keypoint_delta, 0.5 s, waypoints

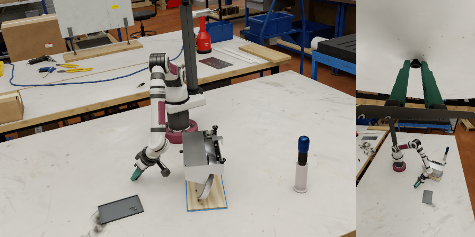R -244 800 1131, -48 79 39, -62 0 -78, 21. Camera 818, -4 45 89, 99 10 0

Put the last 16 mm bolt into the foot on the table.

R500501500507500509493501491
